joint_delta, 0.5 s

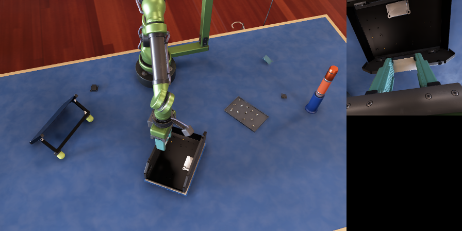R joints 9 21 0 104 -18 65 99, 401 -61 120, -1 0 -100, 82 -58 -1, 43. Camera 962 -178 1086, -55 15 -82, 26 97 0

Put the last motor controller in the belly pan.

R514571518535526368553494
